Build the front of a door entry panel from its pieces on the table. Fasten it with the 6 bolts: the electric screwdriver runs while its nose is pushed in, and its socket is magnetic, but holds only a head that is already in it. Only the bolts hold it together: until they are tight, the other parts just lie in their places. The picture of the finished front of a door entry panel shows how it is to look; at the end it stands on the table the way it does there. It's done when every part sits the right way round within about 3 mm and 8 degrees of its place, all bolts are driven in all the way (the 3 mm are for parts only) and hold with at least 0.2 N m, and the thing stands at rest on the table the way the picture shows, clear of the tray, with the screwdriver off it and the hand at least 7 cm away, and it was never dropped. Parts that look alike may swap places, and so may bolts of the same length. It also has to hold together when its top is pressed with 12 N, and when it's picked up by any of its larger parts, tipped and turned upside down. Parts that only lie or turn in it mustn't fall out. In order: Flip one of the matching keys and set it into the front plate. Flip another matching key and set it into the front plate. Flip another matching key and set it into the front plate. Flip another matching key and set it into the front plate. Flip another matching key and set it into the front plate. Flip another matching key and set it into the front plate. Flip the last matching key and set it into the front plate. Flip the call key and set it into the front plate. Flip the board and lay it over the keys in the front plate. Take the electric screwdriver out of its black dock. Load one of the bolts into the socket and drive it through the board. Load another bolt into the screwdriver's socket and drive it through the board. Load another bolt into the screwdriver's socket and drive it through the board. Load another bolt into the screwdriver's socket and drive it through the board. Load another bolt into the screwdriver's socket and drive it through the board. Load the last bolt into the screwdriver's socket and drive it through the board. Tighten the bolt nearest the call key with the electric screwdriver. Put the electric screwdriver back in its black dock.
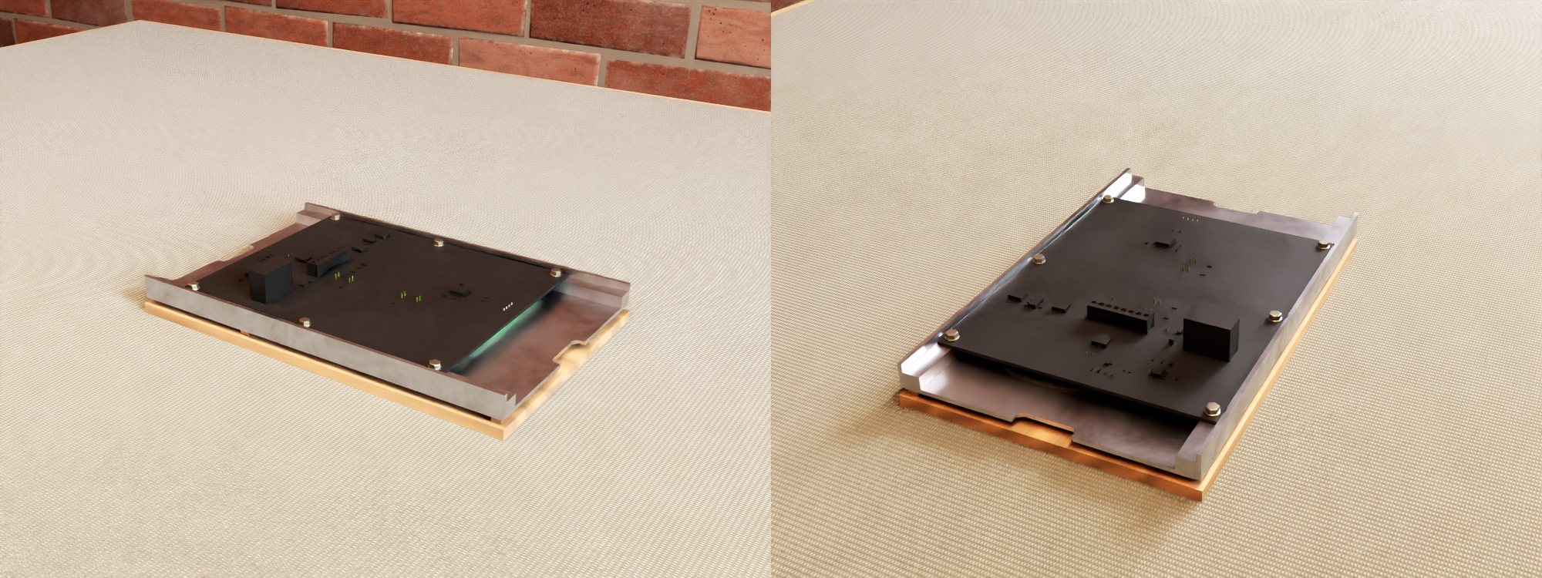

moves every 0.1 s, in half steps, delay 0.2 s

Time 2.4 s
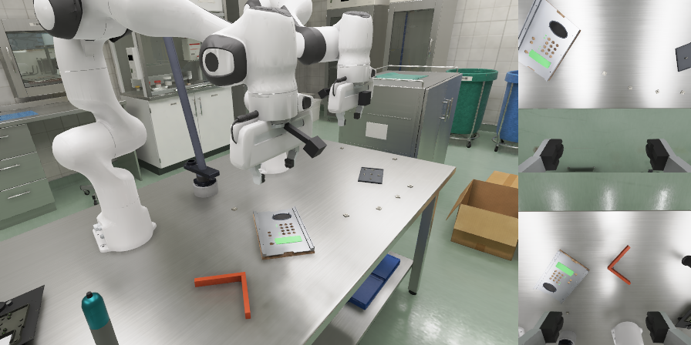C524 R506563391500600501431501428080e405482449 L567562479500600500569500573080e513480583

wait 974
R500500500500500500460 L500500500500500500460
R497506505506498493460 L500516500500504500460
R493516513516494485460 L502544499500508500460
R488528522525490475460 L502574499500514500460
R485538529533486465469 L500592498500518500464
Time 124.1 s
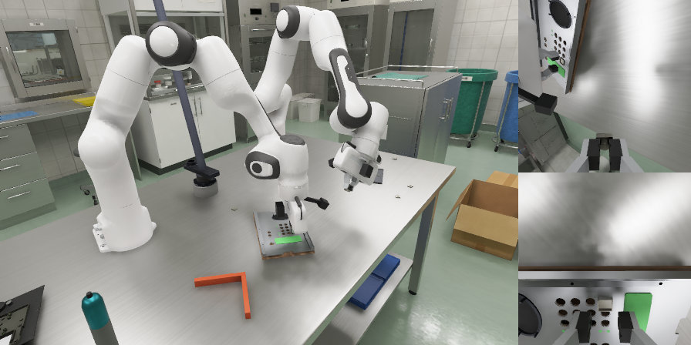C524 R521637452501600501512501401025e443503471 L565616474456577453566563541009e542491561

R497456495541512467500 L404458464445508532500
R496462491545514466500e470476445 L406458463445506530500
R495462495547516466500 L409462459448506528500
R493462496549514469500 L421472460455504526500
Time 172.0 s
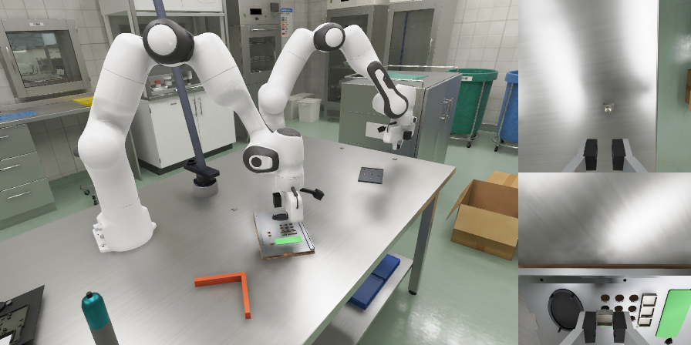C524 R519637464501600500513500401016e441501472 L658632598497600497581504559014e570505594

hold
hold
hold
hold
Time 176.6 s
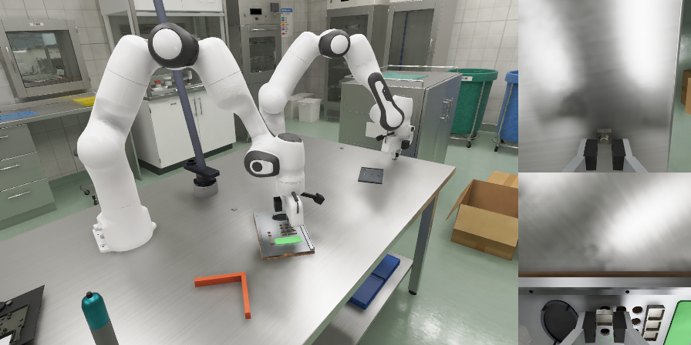C524 R519641464500600501512501401016e444504472 L658643598500600500580500560014e575511593

R500502498
R502500499
R502500500
R501500502
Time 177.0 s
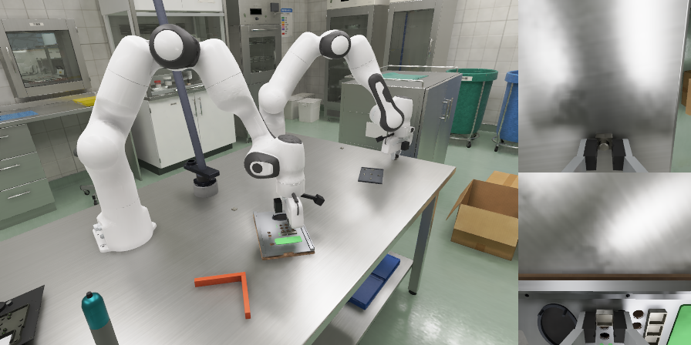C524 R520641464500600501512501401016e445504472 L658643598499600500580501560014e576511593

R499500504
hold
R498502501
R496502501
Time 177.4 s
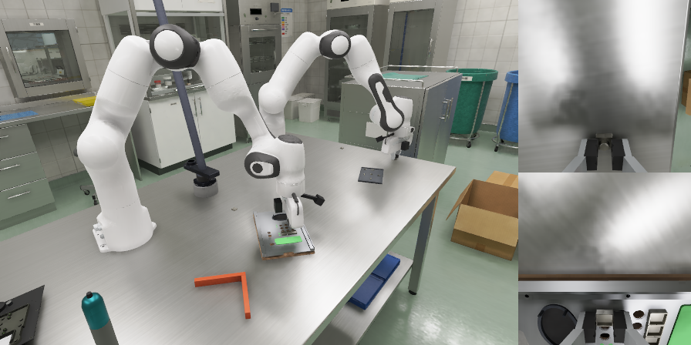C524 R520642464500600501512501401016e445504472 L658643598499600499580501560009e576511593

R498502500
R500502500
hold
R502500500
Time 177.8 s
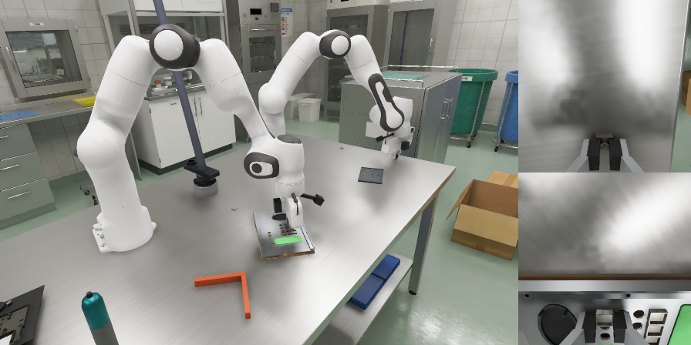C524 R519642464501600501512501401016e445504472 L658643599499600500580501560009e576511593

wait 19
L500496500
L500474500
L497446497
L487420485498500501500
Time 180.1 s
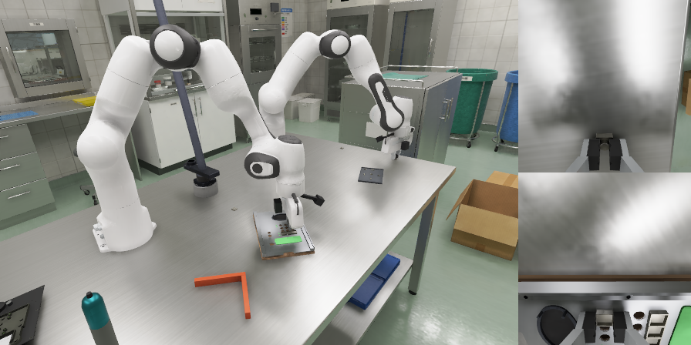C524 R519642464500600501512501401016e445505472 L658643598499600500580501560009e576511593

R502500500500500500514 L471414466494502507500
R502500500500500500509 L457418450489504512500
L444428441484504517500
L439434436481504518500
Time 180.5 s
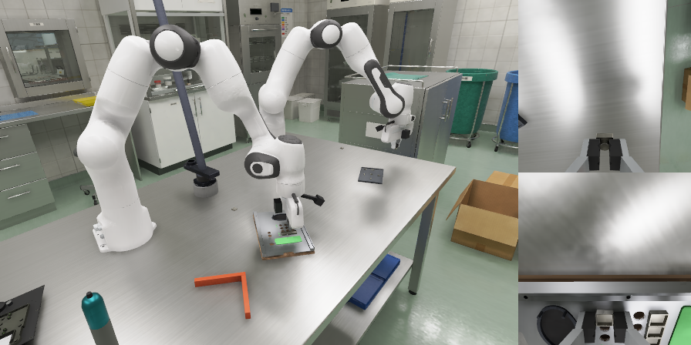C524 R520642464500600501512501401024e445505472 L654626594498600497580504559009e567502592

R498496500 L440436432481504518500
R500478500 L440436432481504518500
R500458498502500499500 L440436432482504516500
R499444494508502492500 L438436433482504516500
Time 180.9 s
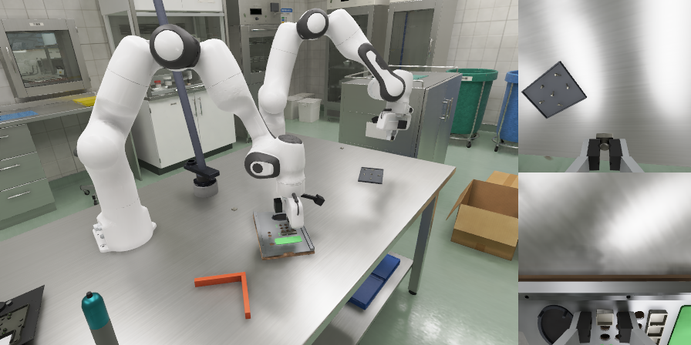C524 R520641464500600501512501401025e445504472 L641612580486598484580521556009e554492591

R497442487518506486500 L436436433482506516500
R499448487528510478500 L438438433482504516500
R497456485533512473500e470472447 L437440431481504518500
R496466483536514472500 L437440431479504518500
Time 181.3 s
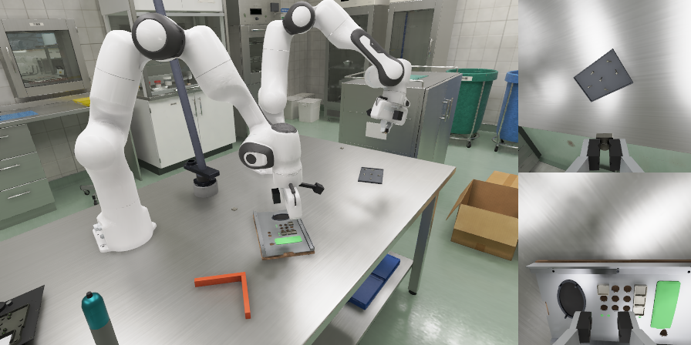C524 R519630462508599510510509401025e438497467 L628598566475593473579536549009e542486588

R496470481540514473500 L437440431480504516500
R496470481542512473500 L434446426482504516500
R496468483542512471500 L432452424482504516500
R496466481544512472500 L430458423480504516500
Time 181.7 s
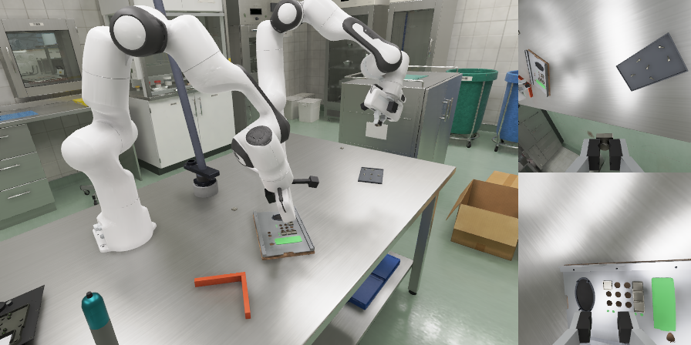C524 R519622459531589534505534406025e432493456 L614586552464585462576551542009e531482586

R497466479548510473500 L431462421480504516500
R499464479550510473500 L427470420480504516500
R497462479550510473500 L423480418480504516500
R497460479550508473500 L421488419480502514500e468498488
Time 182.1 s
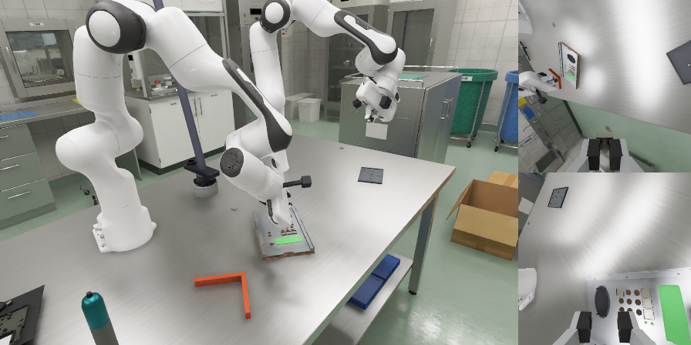C524 R518615455552565555508561421025e426490448 L599577535454575452570564532009e521480584

R499462479550506473500 L423494419480502514500
R502464484547504474500 L425500420478502513500
R505466489544502478500 L427508418478502515500
R509472496540502481500 L425518418480502516500
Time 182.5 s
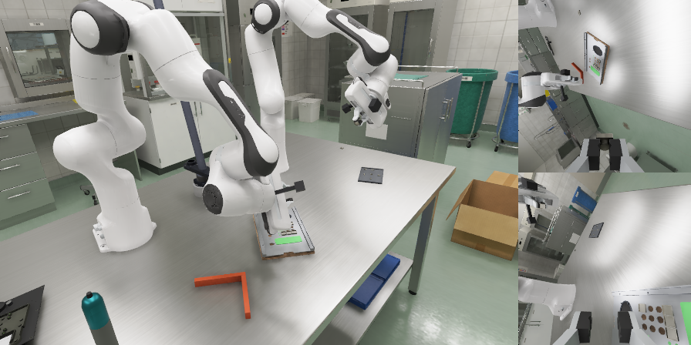C524 R518606451566531569519582445025e424490441 L583575518446562444564574521009e514480583

R511484505532500485500 L425524420480502514500
R510492509521500489500 L427528420480500514500
R506496508514500493500 L432534424480500514500
L432538426480500514500
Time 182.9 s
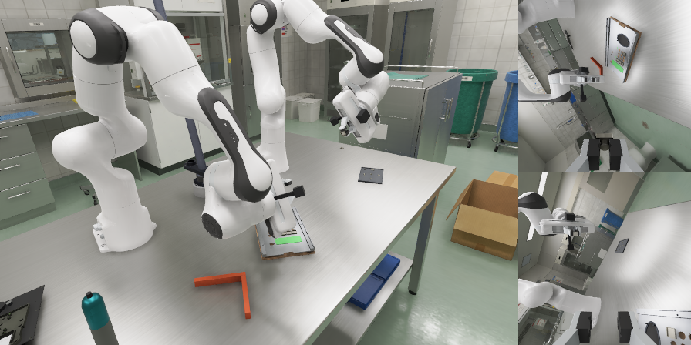C524 R520601450569504572529590467025e428494434 L567579501439548437556582508009e515480581

L431542428480500514500
L429544427480500514500
L431544428480500514500
L434542426480500514500
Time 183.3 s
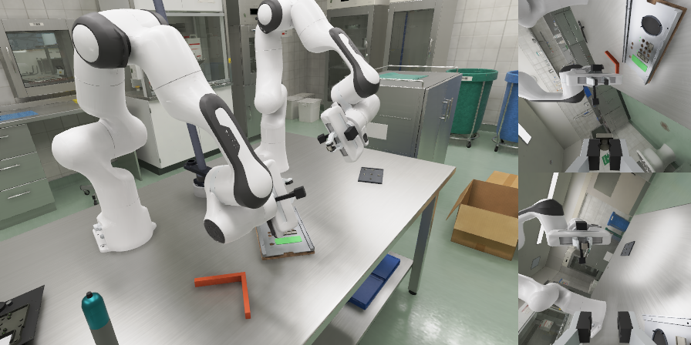C524 R521601451569500572531590470025e429496432 L552587486434532432548588495009e524482576

R500500500500500498500 L434542426480498514500e578536457
L431540428480498514500
L433534430481498512500
L439526438485500511500
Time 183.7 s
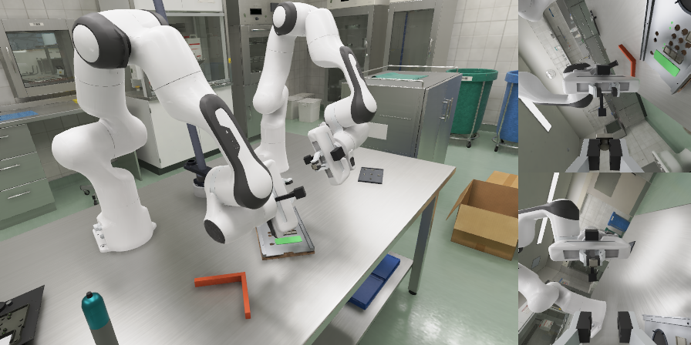C524 R521601451569499572532590470025e429496432 L538595470431515429539590481009e539488567

L449518446487498509500
L466510463490498506500
L479504476495498505500
hold
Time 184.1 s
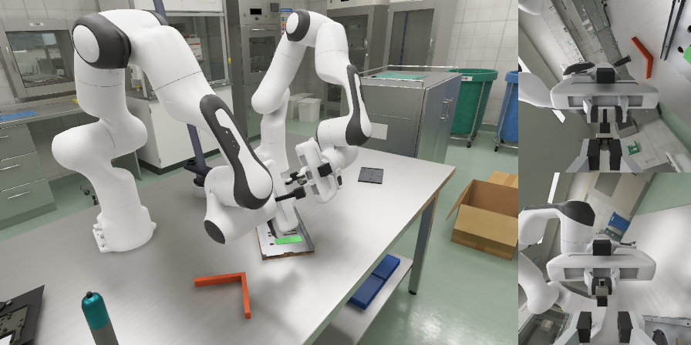C524 R521601451569499572532590471025e430496432 L526600458431502428533590471009e550497558

hold
L500500500500500500500
hold
hold
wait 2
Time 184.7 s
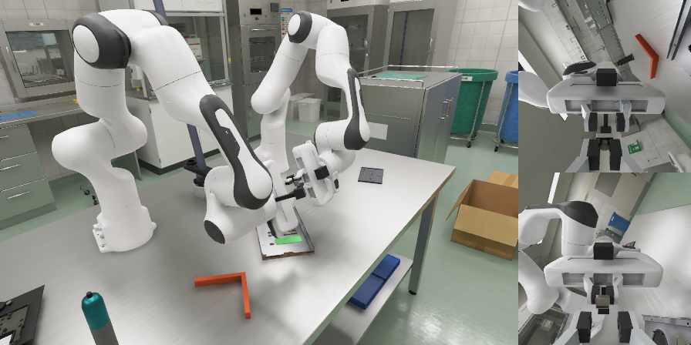C524 R521601451569499572532590471025e430496432 L524600456431500427531590470009e552499556

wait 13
L500500500501500502500
L500502500510500511500
L500502498521500522500
L500500498536500538500
L500500500545500550500
L500500500550500555500
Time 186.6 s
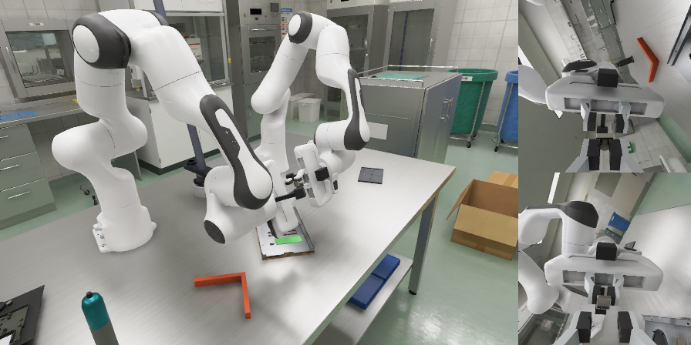C524 R521601451569499572532590471025e430496432 L524601456431500427523595477009e552499556

L500500500550500555500
L500500498551500554500
L500500498551500554500
L500500500550500555500
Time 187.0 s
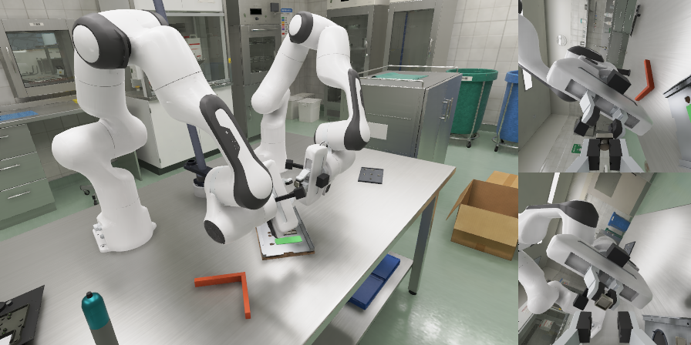C524 R521601451569499572532590471025e430496432 L524601455431499427484598514009e553500556

L500500500550500555500
L498500500550500555500
L500500500550500555500
L500500500550500555500
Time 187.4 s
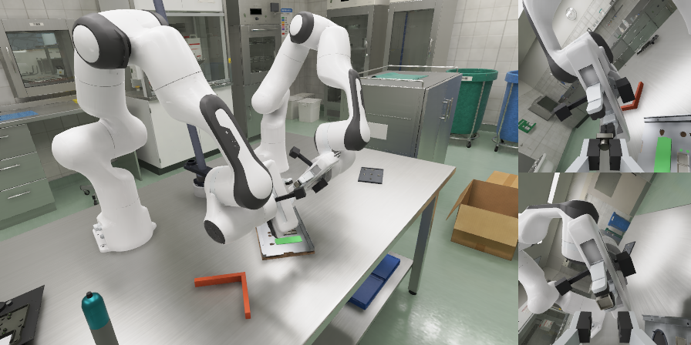C524 R521601451569499572532590471025e430496432 L524601455432500427448570549009e554500556

L500500500550500555500
L498500500550500555500e509504506
L500500500550500555500
L500500500550502555500
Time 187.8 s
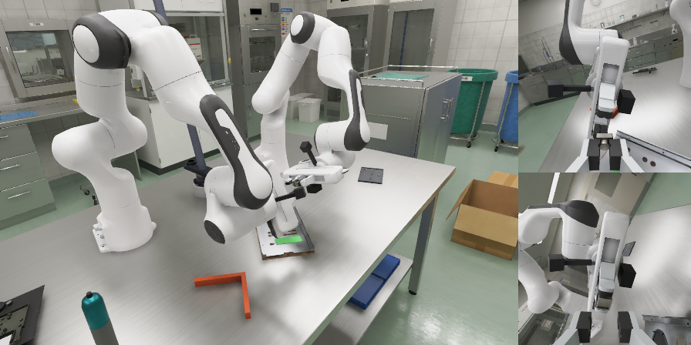C524 R521601451569499572532590471025e430496432 L524601455432499427429520567009e554500556

L502500500552502556500
L500500500552500556500
R499502504 L500500500551500554500
R503502513500502500500 L500500500551500554500
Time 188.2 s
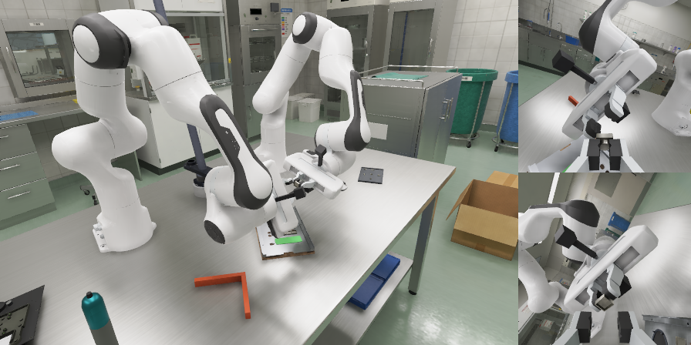C524 R521601451569499572532590471025e430496432 L524601455431499428433463564009e556501557

R507504522 L502500500547500551500
R509502523502502500500 L500500500536500540500
R507502514 L502502500521500524500
R506500508 L500500500510500511500
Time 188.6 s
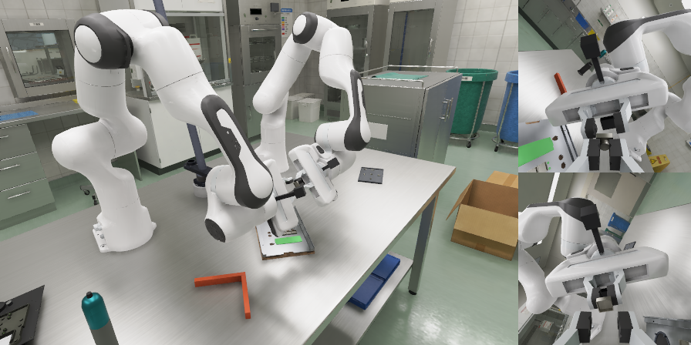C524 R521601454570499572532590470025e430496433 L524601455431500428458419541009e556501558

R505500503500500500476
R503500503
L500500500502500500500
hold
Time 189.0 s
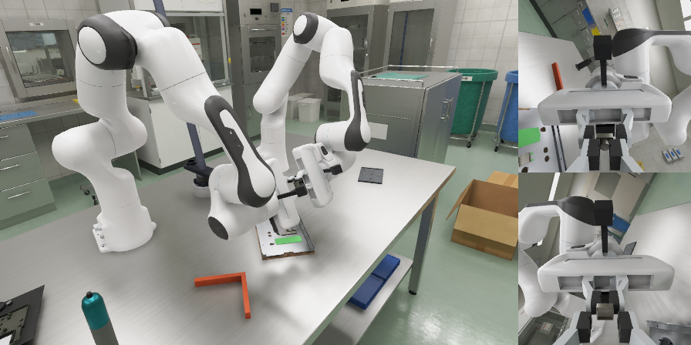C524 R523602456570498571531590471025e431497433 L524601455431500428467411532009e557501558

L500500500500500500514
L500500500500500500510
hold
hold
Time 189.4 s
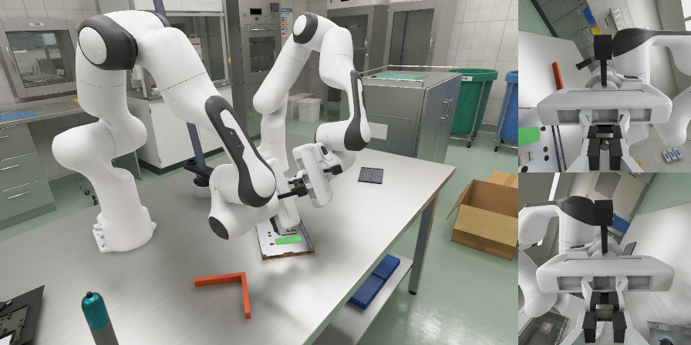C524 R523602456570498571531590471016e431497433 L524601455431500428468411531009e557501558

R497500497498500500500 L505500505
R484506488496500501500 L519502523
R475516484488500505500 L537502544499500498495
R481528493474500514500 L547504567497500487500
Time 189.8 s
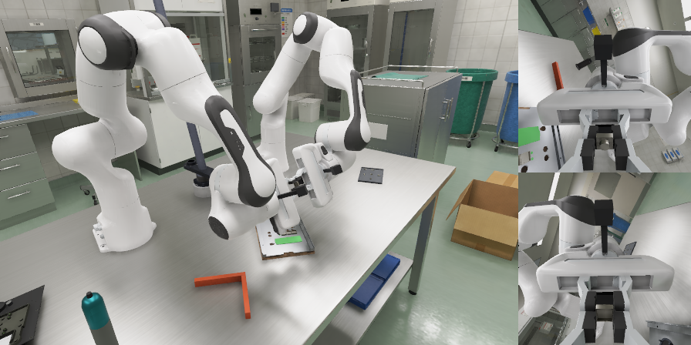C524 R523602456570499571532590471016e431497433 L524601455431500428468411531019e556501558

R490538508457498523500 L549508586494500472500
R494540515450496527500 L547510596492502463500
R496542516448494528500 L542510599492506459500
R498542518445494530500 L537512600492508455500
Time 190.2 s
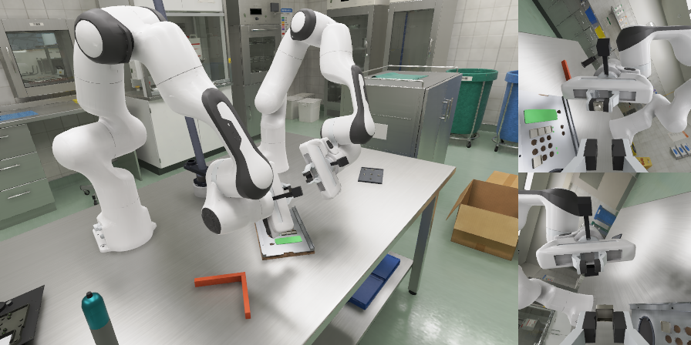C524 R519607454569518570524586455016e428494437 L534602469432505427458415533014e553496565

R495542521447492530500 L536516597492510455500
R493542521447490530500 L536516597492510455500
R493544519449488533500 L540514598492512457500
R495542519451488533500 L538514598494514457500
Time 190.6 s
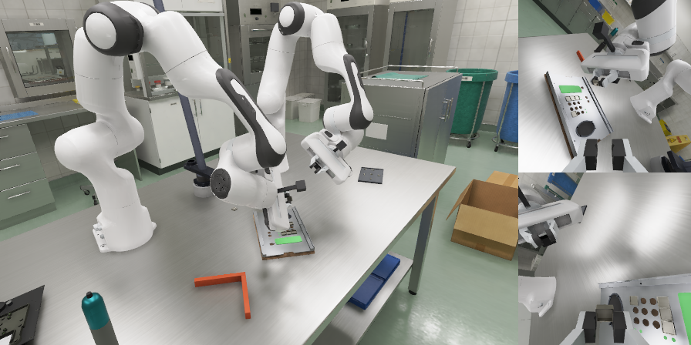C524 R517617458557557559510567427016e427491446 L542605490433523429435435540014e542488572

R496542516451488531500 L538516598494516457500
R497538514456488528500 L540516598494518457500
R499534512461488525500e523514557 L544516599496520458500
R500530510463488524500 L544516597496520458500
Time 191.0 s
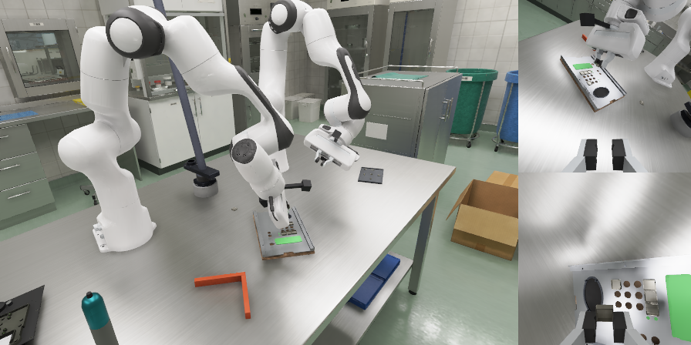C524 R516626461535586538504539408016e433493453 L551608511437539433422461550014e533483578

R498530510465488524500 L542514597495522460500
R495530505470488523500 L540514596497524460500
R495526503472490520500 L540516598499524461500
R498518500480492516500 L540516598499524461500
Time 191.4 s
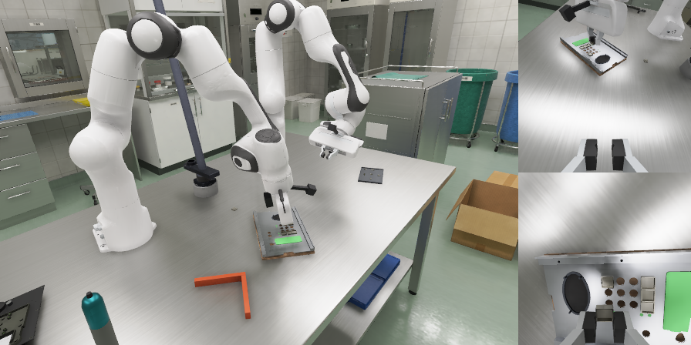C524 R515633463513598516508515401016e437497465 L560611533443554439422488562014e528482582

R498512500487494509500 L542514599499526461500
R499506498495498505500 L543514601501528463500
L543514601503530464500
L541514601503530464500
